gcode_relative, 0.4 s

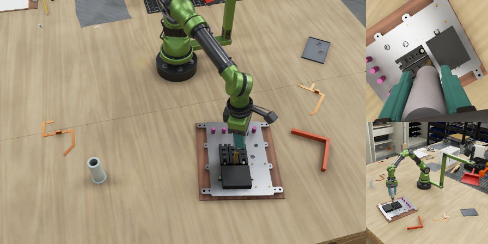R 513 76 175, 10 14 -98, 83 -56 0, 39. Camera 1047 -240 1033, -59 15 -79, 24 97 0

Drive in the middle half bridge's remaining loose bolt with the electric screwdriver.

G91 G1 X0.6 Y-0.2 Z-0.8 A0.0 B0.0 C0.0 S30.1
